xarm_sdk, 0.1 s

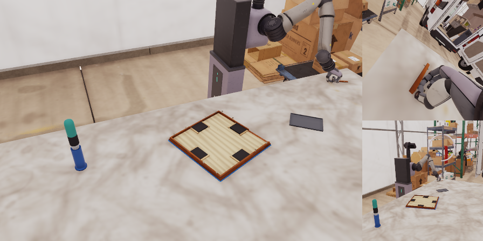R 370 -352 -2, 6 11 -99, 90 -43 0, 0, tips 15 34 91, 16 45 91, 6 37 57, -8 35 50. Base. Camera -943 -1497 914, 27 74 -61, 94 -35 0
arm.set_servo_cartesian([370.2, -352.2, -1.8, 179.7, -6.9, 64.3])
arm.set_gripper_position(0)
arm.move_thumb(14.8, 33.5, 90.7)
arm.move_index(15.9, 44.5, 90.9)
arm.move_middle(5.7, 36.5, 56.8)
arm.move_ring(-8.5, 35.1, 50.1)
base.move(0.0, 0.0, 0.0)

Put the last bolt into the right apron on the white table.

arm.set_servo_cartesian([371.6, -350.2, -2.6, 179.7, -6.9, 64.3])
arm.move_thumb(14.9, 34.8, 90.3)
arm.move_index(16.3, 42.5, 89.2)
arm.move_middle(5.7, 36.6, 57.0)
arm.move_ring(-8.5, 35.1, 49.5)
base.move(-0.1, 0.0, 0.0)
